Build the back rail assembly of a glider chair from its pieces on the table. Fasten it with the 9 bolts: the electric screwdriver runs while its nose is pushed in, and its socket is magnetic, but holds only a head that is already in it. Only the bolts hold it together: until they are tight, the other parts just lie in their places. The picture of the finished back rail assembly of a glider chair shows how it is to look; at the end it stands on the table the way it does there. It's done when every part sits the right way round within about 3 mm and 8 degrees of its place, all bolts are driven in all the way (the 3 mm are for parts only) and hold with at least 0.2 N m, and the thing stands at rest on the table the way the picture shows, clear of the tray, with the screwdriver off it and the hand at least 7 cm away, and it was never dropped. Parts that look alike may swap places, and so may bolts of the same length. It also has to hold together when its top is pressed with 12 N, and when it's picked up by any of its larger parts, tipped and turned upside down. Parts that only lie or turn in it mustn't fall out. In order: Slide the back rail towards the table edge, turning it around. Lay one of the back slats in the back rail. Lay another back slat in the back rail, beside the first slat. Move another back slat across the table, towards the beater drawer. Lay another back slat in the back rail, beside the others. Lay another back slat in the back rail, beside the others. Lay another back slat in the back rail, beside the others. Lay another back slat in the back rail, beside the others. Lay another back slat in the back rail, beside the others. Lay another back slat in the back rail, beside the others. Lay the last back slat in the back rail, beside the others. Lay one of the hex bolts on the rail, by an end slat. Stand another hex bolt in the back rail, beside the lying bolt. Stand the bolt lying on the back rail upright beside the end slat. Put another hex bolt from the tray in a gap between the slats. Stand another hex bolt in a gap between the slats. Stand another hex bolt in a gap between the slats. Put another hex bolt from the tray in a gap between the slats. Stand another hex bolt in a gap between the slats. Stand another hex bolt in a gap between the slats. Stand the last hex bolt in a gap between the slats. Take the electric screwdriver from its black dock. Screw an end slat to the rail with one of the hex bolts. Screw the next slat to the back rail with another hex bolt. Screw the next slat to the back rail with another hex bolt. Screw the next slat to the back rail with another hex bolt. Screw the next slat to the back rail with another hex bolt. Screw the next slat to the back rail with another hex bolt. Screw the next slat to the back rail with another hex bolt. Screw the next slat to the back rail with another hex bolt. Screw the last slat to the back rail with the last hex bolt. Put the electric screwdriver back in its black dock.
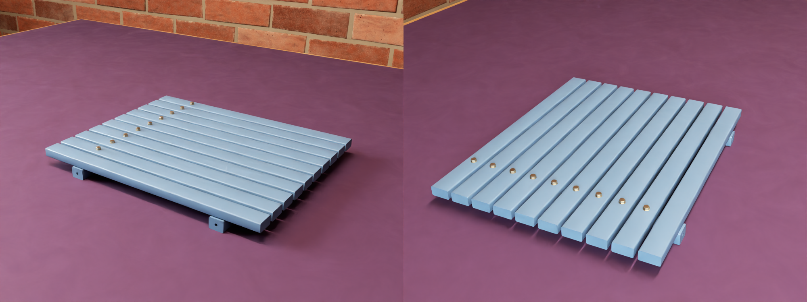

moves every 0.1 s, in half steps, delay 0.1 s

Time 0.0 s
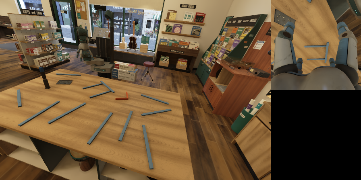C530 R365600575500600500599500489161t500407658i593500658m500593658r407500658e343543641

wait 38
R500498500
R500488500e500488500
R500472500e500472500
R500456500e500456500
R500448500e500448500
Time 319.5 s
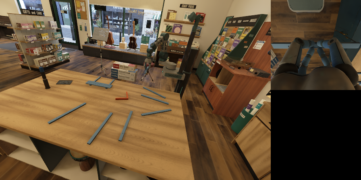C530 R556643654500600500415500448019t500481657i519500657m500520657r480500657e603530682

R499500502 B533500498
R497500505 B540500497
B547500497
B554500497
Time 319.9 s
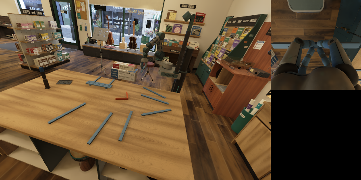C530 R539643659500600500414500448019t500481657i519500657m500520657r480500657e586530686

B559500498
R500500500 B563500498
B566500498
B568499498
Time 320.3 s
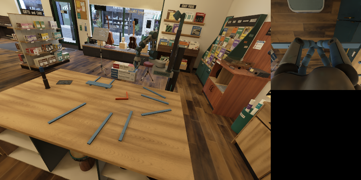C530 R512643666500600500414500449019t500481657i519500657m500520657r480500657e559530693

B568500499
R500500498 B568500500
R501498496 B567500500
R500500500 B564500499
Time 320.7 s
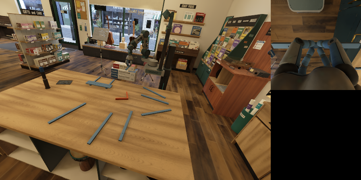C530 R487643673500600500414500449019t500481657i519500657m500520657r480500657e537530698

B560500499
B556500499
R500498500 B550500499
B543500499
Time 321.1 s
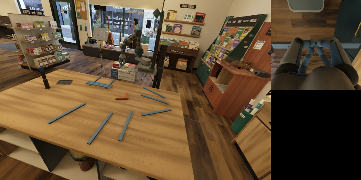C530 R458643680500600500414500449019t500481657i519500657m500520657r480500657e506530707

B535500499
B528500499
R501498498 B519500500
B510500500
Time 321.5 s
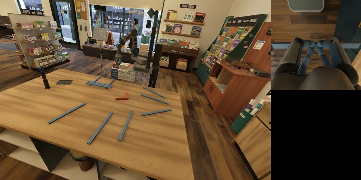C530 R447643683500600500414500450019t500481657i519500657m500520657r480500657e495530709

B504500502
R503500495500498500500 B501500507
R501500489500496500500 B502500514
R501500481500494500500 B504500521
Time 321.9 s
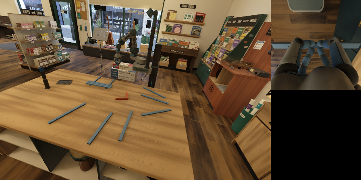C530 R445643681500600500415500447019t500481657i519500657m500520657r480500657e491530709

R501500479500494500500 B505500527
R502500479500494500500 B506500532
R504498479 B507500538
R503500479500496500500 B508500544
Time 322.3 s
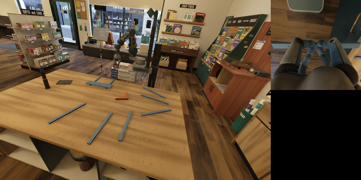C530 R445643667500600500423500436019t500481657i519500657m500520657r480500657e486530701

R503500481500494500500 B510500550
R504498481500494500500 B511500555
R505498482500494500500 B512500560
R508500484 B513501564
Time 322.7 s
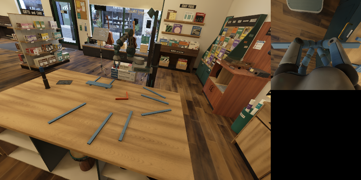C530 R446643649500600500436500423019t500482657i519500657m500520657r480500657e482530692

R506500486500496500500 B513501568
R507500487500496500500 B514501571
R508498489500496500500 B515501574
R506500491500496500500 B515501578
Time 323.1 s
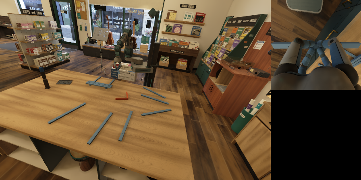C530 R452643625500600500456500410019t500482657i519500657m500520657r480500657e476531676

R506500491 B516501580
R509498492500498500500 B516501582
R505500493500498500500 B516501583
R504500497 B517501583
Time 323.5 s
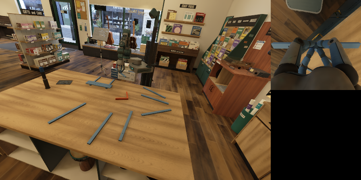C530 R465643602500600500482500402019t500482657i519500657m500520657r480500657e475531658

R503500499 B517501583
B517501583
R503498500 B516501582
R500498500 B516501581
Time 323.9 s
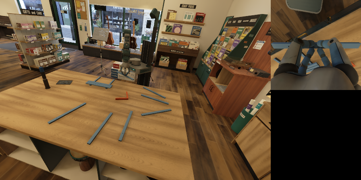C530 R483643583500600500508500400019t500482657i519500657m500520657r480500657e478531639

R496498502 B515501579
R493500501 B515501576
R491500502500502500500 B515501572
R491500502500504500500 B514501568
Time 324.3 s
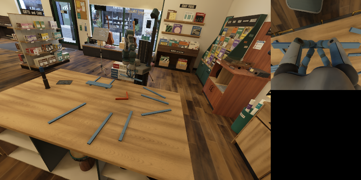C530 R504643570500600500533500406019t500482657i518500657m500520657r480500657e486531621

R489498502 B513501564
R488498503498504501500 B512501560
R485500501 B511501555
R485500500500504500500 B510501549
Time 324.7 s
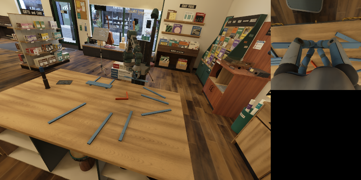C530 R518643564500600500546500411019t500482657i518500657m500520657r480500657e492531613

R483500501500506500500 B508501543
R481500501500506500500 B507501538
R479498501500504500500 B507501532
R479498498500504500500 B506501525
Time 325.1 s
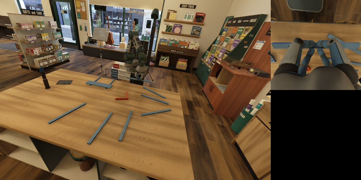C530 R528643561500600500555500417019t500482657i518500657m500520657r480500657e498530606

R479500498500506500500 B504501518
R479500499500508500500 B502501512
R479500499500506500500 B501501506
R479498499500506500500
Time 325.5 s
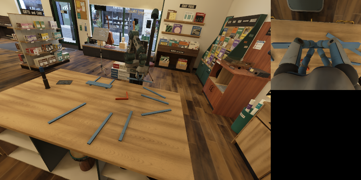C530 R527643559500600500555500416019t500482657i518500657m500520657r480500657e498530605

R481498498
R487500499500502500500
R494500499500502500500
hold
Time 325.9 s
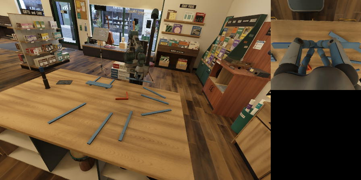C530 R524643559500600500553500415019t500482657i518500657m500520657r480500657e496530606

hold
hold
hold
hold
hold
B500500500
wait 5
B501500500
R498500500 B510500498
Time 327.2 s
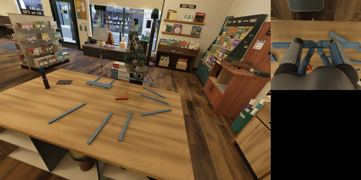C530 R524643559500600500553500415019t500482657i518500657m500520657r480500657e496530606

R496500499 B524500494
R490502494500502500500 B533500488
R485500495500504500500 B533499485
R488498503500504500500 B522499488
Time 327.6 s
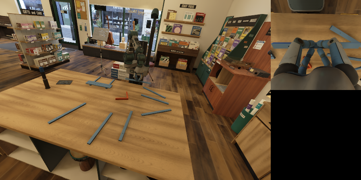C530 R521643550500600500552500415019t500482657i518500657m500520657r480500657e494530597

R499498502
R509498504500498500500
R515498502500496500500
R512500499500496500500
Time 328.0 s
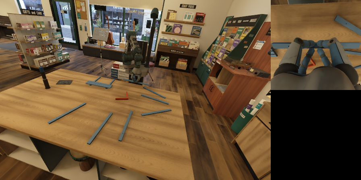C530 R516643545500600500549500413019t500482657i518500657m500520657r480500657e491530593

R508500500
hold
hold
R498500500
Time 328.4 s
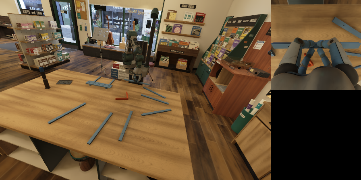C530 R518643545500600500551500414019t500482657i518500657m500520657r480500657e492530592

hold
R498498500
R500500500 B500500500
hold
hold
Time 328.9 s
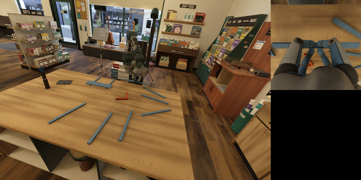C530 R518643545500600500551500414019t500482657i518500657m500520657r480500657e492530592

hold
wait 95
R496498499
R483498496
R465500492
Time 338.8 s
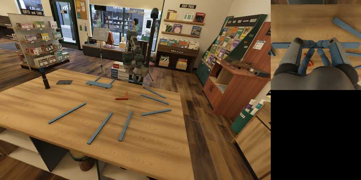C530 R518643545500600500551500414019t500482657i518500657m500520657r480500657e491530592

R441502488500500502500
R422504485
R407502485
R401500486500498502500
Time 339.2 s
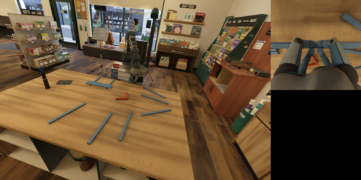C530 R507644543499600500551500414019t500482657i518500657m500520657r480500657e488530593

R402500488
R402500490
R401500492499500502500
R401498492499500504500
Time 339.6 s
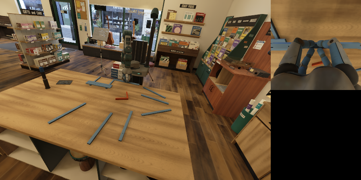C530 R485644540499600501552501414019t500482657i518500657m500519657r480500657e480531593

R402500496
R402500498
R402498503500500502500
R403498506
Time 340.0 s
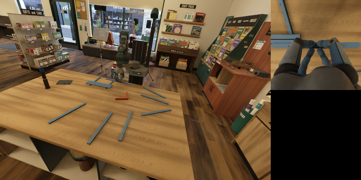C530 R462644539497600501552502415019t500482657i518500657m500519657r480500657e471533593

R401498507
R401500509499498504500
R402500511
R403502515
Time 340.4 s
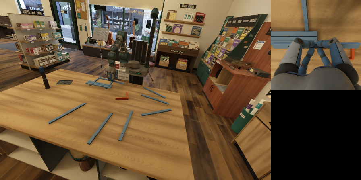C530 R443644541496600501553503415019t500482657i518500657m500519657r480500657e464534593

R402504519500500502500
R406506520
R414502520
R426500519499500504500
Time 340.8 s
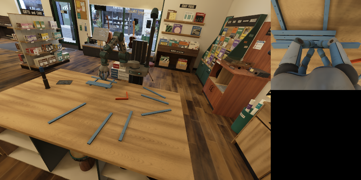C530 R420645545495600501553503415019t500482657i518500657m500519657r480500657e453538594

R446500514
R467500508500500502500
R485498504
hold
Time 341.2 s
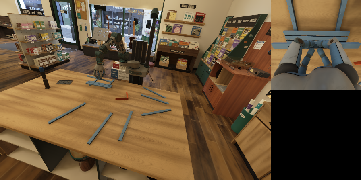C530 R409645548494600501553504416019t500482657i518500657m500519657r480500657e449540594

hold
hold
hold
hold
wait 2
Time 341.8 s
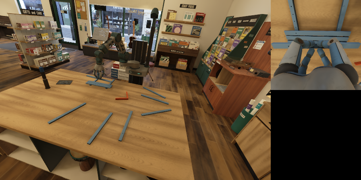C530 R409645548494600501553504416019t500482657i518500657m500519657r480500657e450539594

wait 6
R500502502
R502508510
R505518519
R506530531
R506538540e488504519
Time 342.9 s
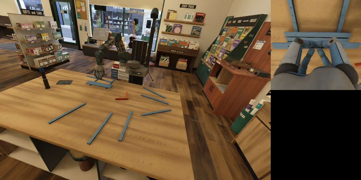C530 R410647550494600501553504416019t500482657i518500657m500519657r480500657e449539595

R507542542
R506540538
R506534523
R503526514
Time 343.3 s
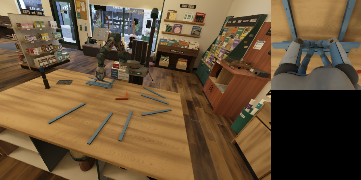C530 R411656558494600501553504416019t500482657i518500657m500519657r480500657e447540598

R500516506
R498508500
hold
hold
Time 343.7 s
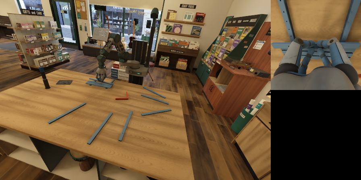C530 R411660560494600501553504416019t500482657i518500657m500519657r480500657e446542597

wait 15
R502502500
R502506500
R502508500
R500506500
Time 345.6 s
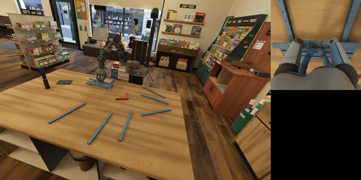C530 R411661559494600501553504416019t500482657i518500657m500519657r480500657e445542596

R500506500
R500504500
R500502500
R500502500
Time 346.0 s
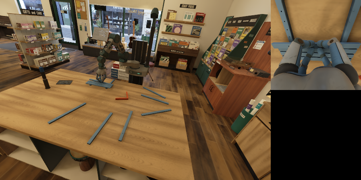C530 R411662559494600501553504416019t500482657i518500657m500519657r480500657e445543596

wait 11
R500500500
R499500502
hold
hold
